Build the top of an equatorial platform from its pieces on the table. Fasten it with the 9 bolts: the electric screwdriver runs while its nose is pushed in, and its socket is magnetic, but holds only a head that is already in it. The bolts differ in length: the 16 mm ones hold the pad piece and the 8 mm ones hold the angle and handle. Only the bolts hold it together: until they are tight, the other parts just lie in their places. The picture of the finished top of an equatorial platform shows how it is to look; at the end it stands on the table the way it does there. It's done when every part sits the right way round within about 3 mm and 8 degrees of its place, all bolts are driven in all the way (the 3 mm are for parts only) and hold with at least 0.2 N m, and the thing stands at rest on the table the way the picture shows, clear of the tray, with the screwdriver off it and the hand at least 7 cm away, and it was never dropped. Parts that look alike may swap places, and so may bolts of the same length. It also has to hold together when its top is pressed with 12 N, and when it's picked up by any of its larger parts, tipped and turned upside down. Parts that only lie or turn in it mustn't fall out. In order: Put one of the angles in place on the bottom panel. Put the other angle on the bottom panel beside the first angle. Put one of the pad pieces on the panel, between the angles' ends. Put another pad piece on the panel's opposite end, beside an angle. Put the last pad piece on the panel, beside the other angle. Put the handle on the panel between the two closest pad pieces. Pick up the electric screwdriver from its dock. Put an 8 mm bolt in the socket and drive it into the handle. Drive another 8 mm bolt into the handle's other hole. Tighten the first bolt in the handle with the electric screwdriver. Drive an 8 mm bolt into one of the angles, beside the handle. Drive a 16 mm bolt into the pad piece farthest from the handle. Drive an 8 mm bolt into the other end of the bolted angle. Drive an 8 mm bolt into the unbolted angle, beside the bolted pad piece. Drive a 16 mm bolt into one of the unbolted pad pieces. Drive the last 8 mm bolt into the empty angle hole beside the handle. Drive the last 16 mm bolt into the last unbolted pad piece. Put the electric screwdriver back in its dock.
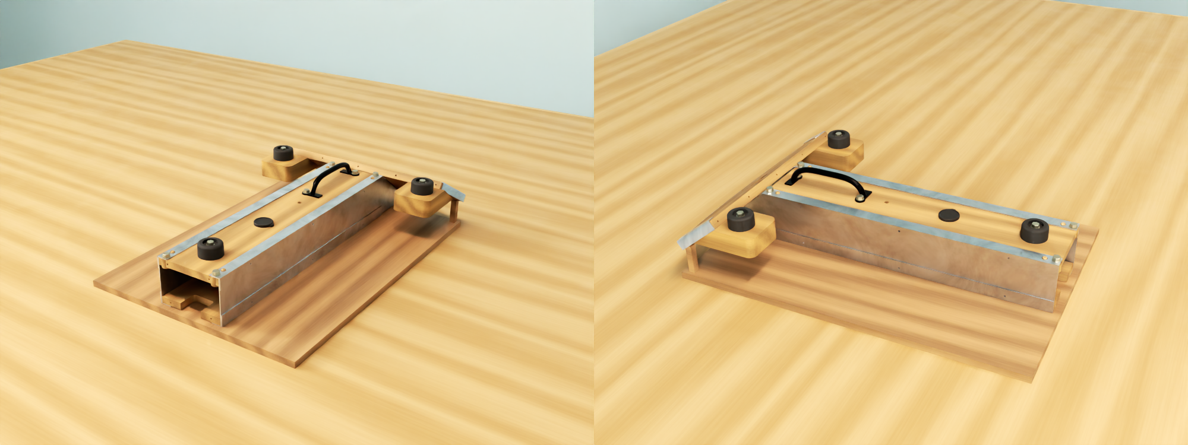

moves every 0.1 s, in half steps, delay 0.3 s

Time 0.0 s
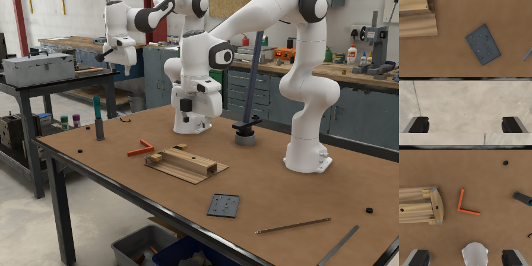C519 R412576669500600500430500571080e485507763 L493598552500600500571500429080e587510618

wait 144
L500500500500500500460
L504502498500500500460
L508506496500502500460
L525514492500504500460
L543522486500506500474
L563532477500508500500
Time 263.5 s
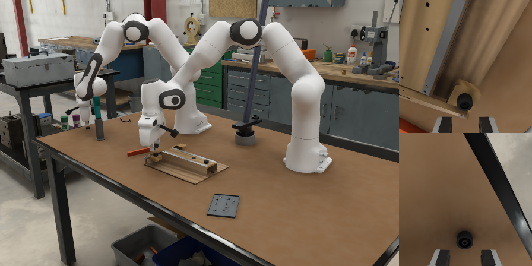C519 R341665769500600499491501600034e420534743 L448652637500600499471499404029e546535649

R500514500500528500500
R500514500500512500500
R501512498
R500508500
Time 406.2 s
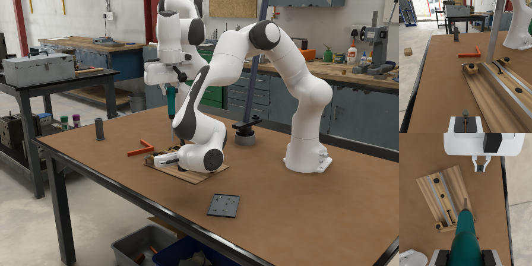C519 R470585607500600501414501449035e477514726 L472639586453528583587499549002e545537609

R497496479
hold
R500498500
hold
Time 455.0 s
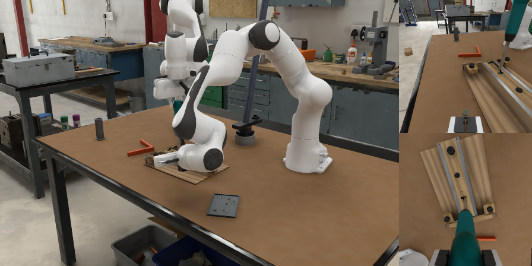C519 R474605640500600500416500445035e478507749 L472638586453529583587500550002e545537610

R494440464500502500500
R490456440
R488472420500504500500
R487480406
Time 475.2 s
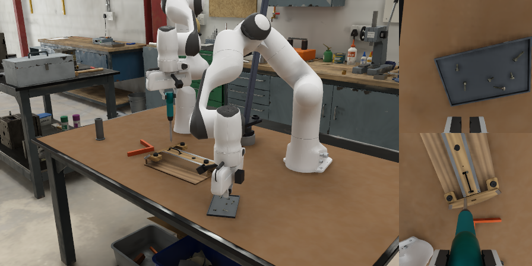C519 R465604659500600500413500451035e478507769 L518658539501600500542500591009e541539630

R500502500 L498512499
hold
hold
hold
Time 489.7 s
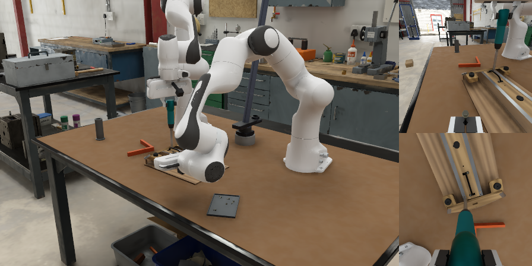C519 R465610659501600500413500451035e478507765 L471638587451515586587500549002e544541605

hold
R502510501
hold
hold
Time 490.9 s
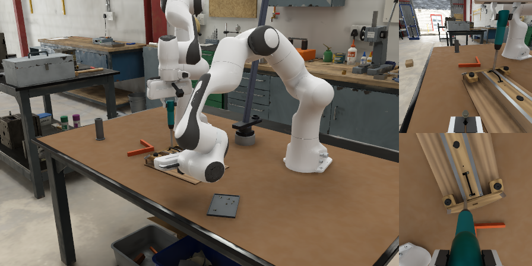C519 R465611659500600500413500451035e478507765 L471638587451515586587500549002e544541605

hold
R500510503
hold
hold
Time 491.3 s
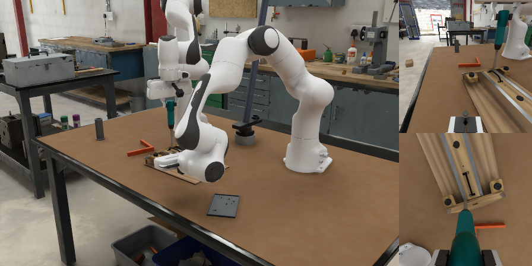C519 R465611659500600500413500451035e478507765 L471638587451515586587500549002e544541605

R499508502
hold
hold
hold
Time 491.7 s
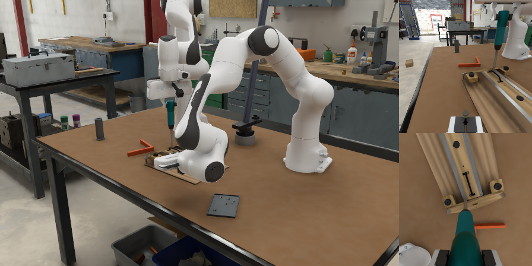C519 R465611659500600500413500451035e478507765 L471638587451515586587500549002e544541605

R500508503
hold
hold
hold
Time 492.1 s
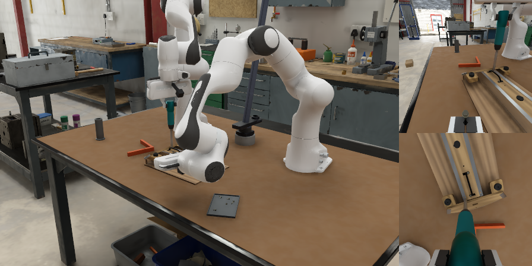C519 R465611659501600500413500450035e478507765 L471638587451515586587500549002e544541605

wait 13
R500506503502498501500
R499504502502496501500
R499502502502494501500
R499500502502494501500
R499498502502494501500
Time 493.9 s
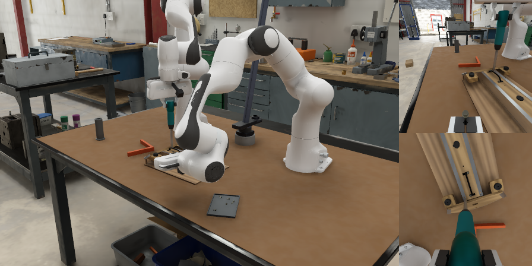C519 R465611659500600500414500450035e478507765 L471638587451515586587500549002e544541605

R499496502
R500490500
R500482500
R498478499
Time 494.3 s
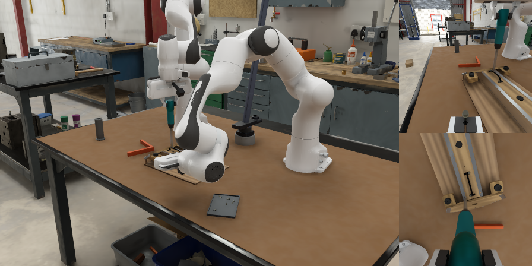C519 R465611659501600500416501446035e477507765 L471638587451515586587500549002e544541605

R498480499
R498472499
R498456499
R499438494
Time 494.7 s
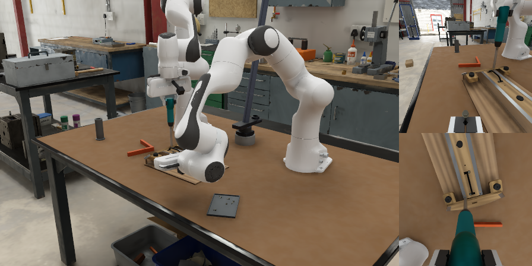C519 R465608659500600501416500446035e478507766 L471638587451515586587500549002e544541605

R499428489
R502434473
R504446451500502500500
R506464430
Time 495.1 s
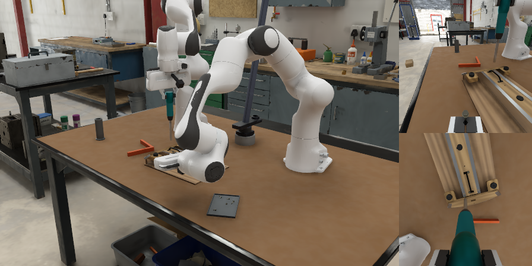C519 R465598658500600500416500446035e478507771 L471638587451515586587500549002e544541605

R506476411
R504486402500502500500
R503490399
R503490396497502500500
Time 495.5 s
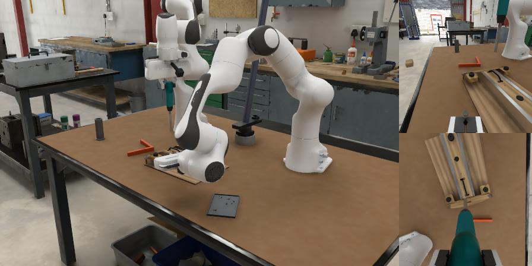C519 R465588649500600500415500447035e478507765 L471638587451515586587500549002e544541605

R503490396497502500500
R502490398
R502492398497502500500
R504492402
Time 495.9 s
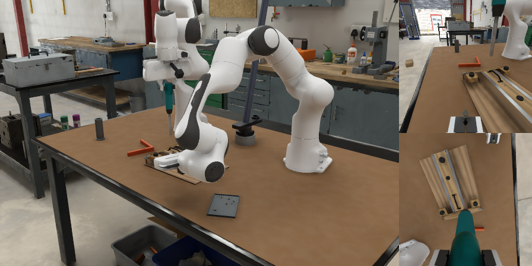C519 R466586628500600501415501448035e477508744 L471638587451515586587500550002e544541605

R504492407500502500500
R504492423
R502496444497502500500
R500496466
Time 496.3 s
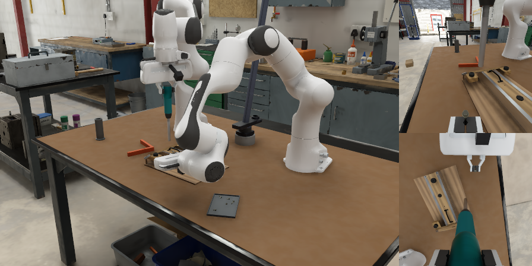C519 R467584606500600501414501449035e476514725 L471638587451515586587500550002e544541605

R500498484
R501500496500500500500 L500500500
hold
hold
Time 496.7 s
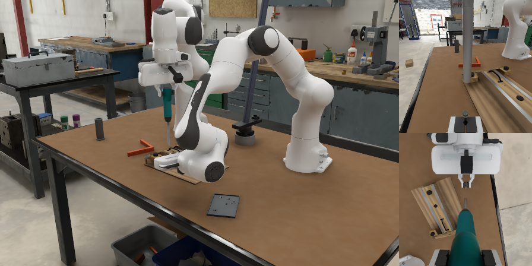C519 R467583593500600500413500450035e476521713 L471638587451515586587500549002e544541605

R500498500
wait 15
L497500503500500500509
L494498511502502501500
L491496521
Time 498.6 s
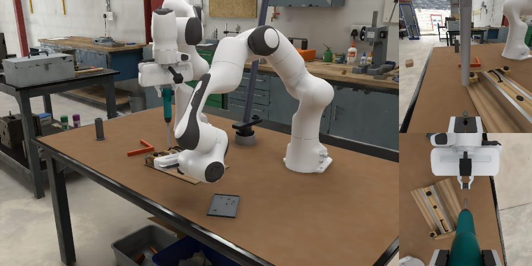C519 R467583593500600500413500450035e476521713 L471638587451515586587500549002e544541605

L486494530502504501500
L483492530503504503500
L486492523
L493494512502502501500
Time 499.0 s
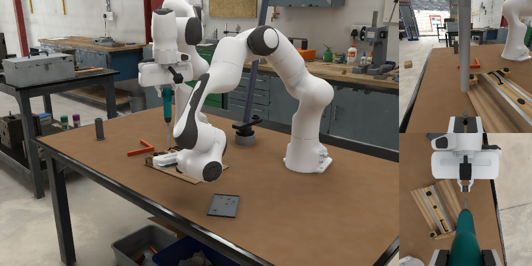C519 R467583593500600500413500450035e476521713 L469638591452514587588500548003e543541606

L498494506500502500509
hold
L500498500
hold
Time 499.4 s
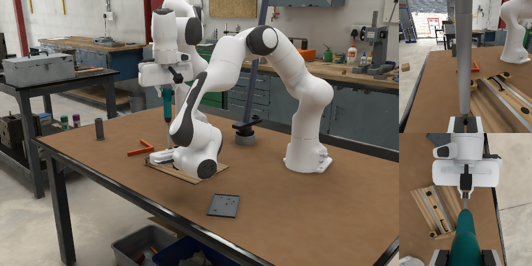C519 R467583593500600500413500450035e476521713 L467636594454512588589500546003e543541607

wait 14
L498502499
L498502499498498499500
hold
hold
L500500500498500499500
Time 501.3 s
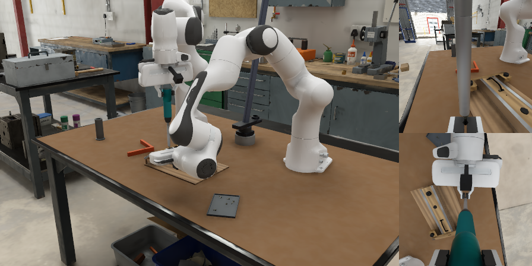C519 R467583593500600500413500450035e476521713 L467636594454512588589500546003e543541607

hold
hold
hold
hold
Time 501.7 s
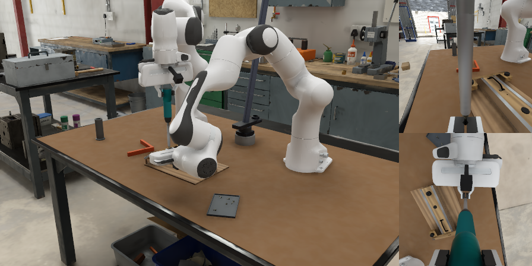C519 R467583593500600500413500450035e476521713 L467636594453514587588500547003e544540608

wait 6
L500498500
L500496500
L499494502
L499494502
L500492500
hold
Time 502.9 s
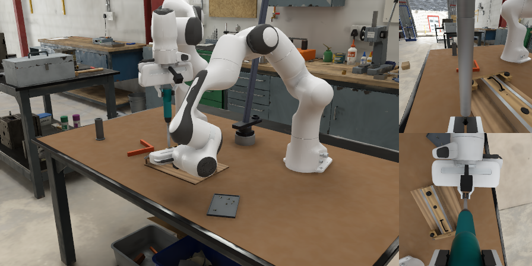C519 R467583593500600500413500450035e476521713 L467636594453514587588500547003e544540608

hold
L499498502505500504500
R500500500 L499498502511500506500
L500498500515500507500e489520488
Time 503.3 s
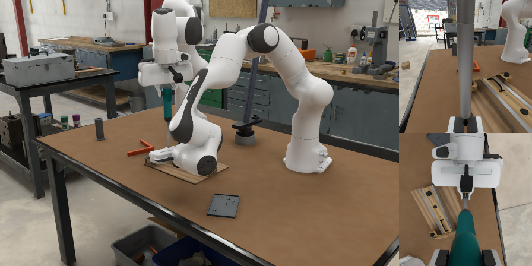C519 R467583593500600500413500450035e476521713 L467635594453514587588500547003e544539608

L499498502516500508500
L499498502514500509500
hold
hold
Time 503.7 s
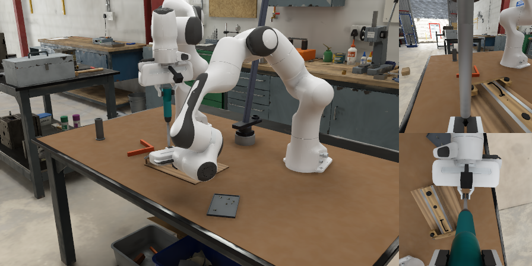C519 R467583593500600500413500450035e476521713 L467635594453505588588500547003e543541606

hold
hold
hold
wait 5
L500498500500500500490
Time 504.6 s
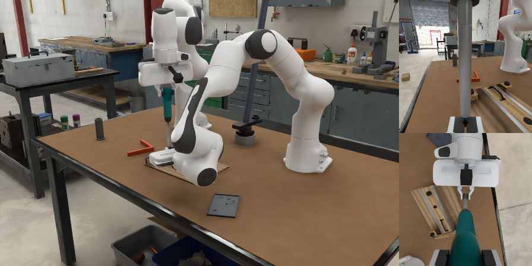C519 R467583593500600500413500450035e476521713 L467635594453500588588500547003e542544605

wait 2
L500494500
L500492500
L498490499
L498492499
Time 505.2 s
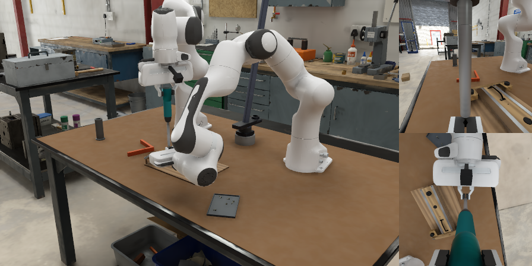C519 R467583593500600500413500450035e476521713 L467635594453500588588500547002e542544605

L500492500
hold
hold
L499500502
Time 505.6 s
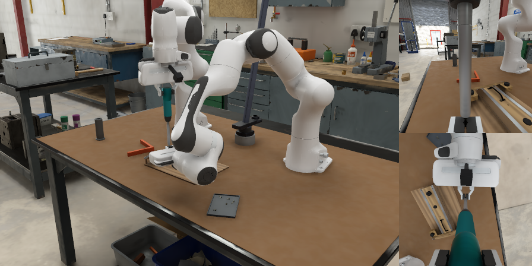C519 R467582593500600500413500450035e476521713 L467634594453500588588500547002e543543605

L500504500
L500506500
L500504500
hold
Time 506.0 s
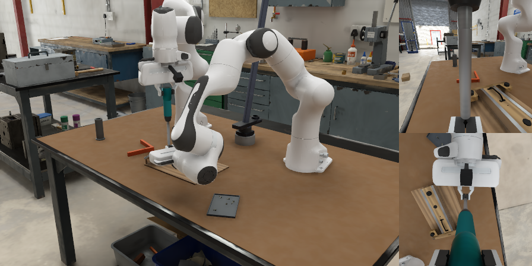C519 R467582593500600500413500450035e476521713 L467633594453500588588500547001e543543605

hold
hold
hold
hold
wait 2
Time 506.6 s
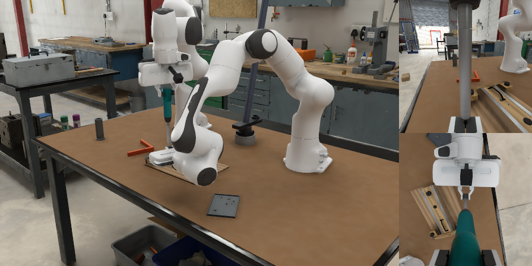C519 R467583593500600500413500450035e476521713 L467634594453500588588500547001e542544605

hold
L500500500500500500514
L500502500500500500508
L501502498
L503502497
L504502493
L510504482
L517506467
